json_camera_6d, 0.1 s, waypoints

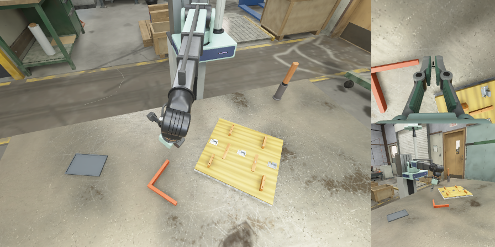R -68 78 667, -18 35 92, 61 -69 39, 6. Base. Camera 670, -1 -64 -77
{"arm": {"position": [-0.068, 0.078, 0.667], "rotation": [-0.771, -0.631, 0.090, 0.611, -0.691, 0.386], "gripper": 0.006}, "base": [0.000, 0.000, 0.000]}

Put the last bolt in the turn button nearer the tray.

{"arm": {"position": [0.023, 0.076, 0.672], "rotation": [-0.837, -0.495, 0.231, 0.544, -0.714, 0.441], "gripper": 0.006}, "base": [0.000, 0.000, 0.000]}
